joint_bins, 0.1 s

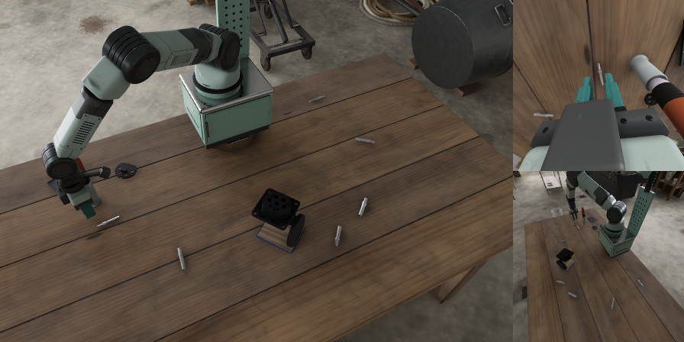R joints 54 58 -22 86 28 43 -5, 208 -534 101, -1 3 -100, -99 -14 0, 24. Camera 1028 -410 1113, -57 29 -77, 44 90 2

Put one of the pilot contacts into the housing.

129 131 129 126 129 126 128 74
